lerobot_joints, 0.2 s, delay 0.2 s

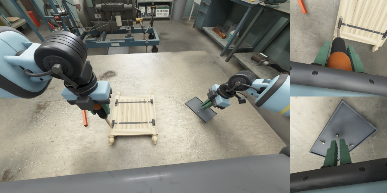R joints 90 69 -74 103 -92 70 134, 481 -360 789, 6 25 -97, -97 23 -1, 7. L joints 122 38 -83 124 -83 96 83, 399 133 955, 0 0 -100, -6 -100 0, 37. Torso joints 378. Base. Head -5 52. Camera 200 -6 1273, 61 -5 -79, -9 -100 0
{"right_j1.pos": 89.8, "right_j2.pos": 69.4, "right_j3.pos": -74.2, "right_j4.pos": 103.3, "right_j5.pos": -92.0, "right_j6.pos": 69.9, "right_j7.pos": 134.1, "right_grip.pos": 7, "left_j1.pos": 121.9, "left_j2.pos": 38.3, "left_j3.pos": -82.8, "left_j4.pos": 123.7, "left_j5.pos": -83.1, "left_j6.pos": 96.2, "left_j7.pos": 82.6, "left_grip.pos": 34, "t1.pos": 378.3, "forward.pos": 0.0, "left.pos": 0.0, "turn_left.pos": 0.0, "pan.pos": -5.0, "tilt.pos": 51.9}

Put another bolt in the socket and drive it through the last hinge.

{"right_j1.pos": 88.3, "right_j2.pos": 69.3, "right_j3.pos": -74.7, "right_j4.pos": 103.0, "right_j5.pos": -93.2, "right_j6.pos": 67.9, "right_j7.pos": 135.9, "right_grip.pos": 8, "left_j1.pos": 121.3, "left_j2.pos": 38.3, "left_j3.pos": -83.3, "left_j4.pos": 123.6, "left_j5.pos": -84.0, "left_j6.pos": 95.8, "left_j7.pos": 82.3, "left_grip.pos": 0, "t1.pos": 378.4, "forward.pos": 0.0, "left.pos": 0.2, "turn_left.pos": 0.0, "pan.pos": -5.0, "tilt.pos": 51.9}
